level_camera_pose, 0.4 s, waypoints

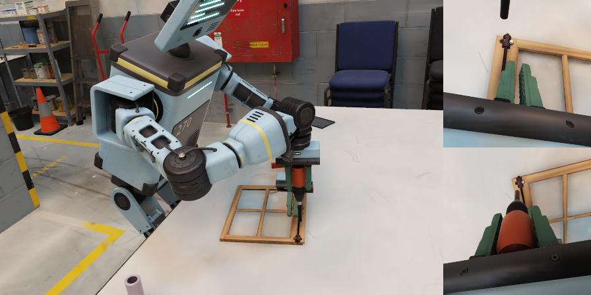R 144 564 930, 0 100 1, -98 0 21, 38. L 134 702 1004, -22 60 -77, -96 0 28, 8. Base. Camera 755, -5 42 91, 99 11 0
R536641483500600501402500521038 L534676501478560423404500528008 B500500500

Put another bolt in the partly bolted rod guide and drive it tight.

R536640483500600501402500521000 L540673524512569429401499483009
